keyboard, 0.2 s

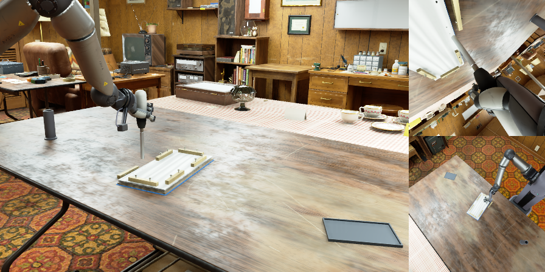R -132 256 1132, 92 20 35, -40 37 84, 0, tips 31 55 86, 17 30 60, 4 29 62, -8 28 60. Base. Camera 438, 0 27 96, 100 -1 0

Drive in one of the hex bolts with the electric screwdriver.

> d4 r2 w9
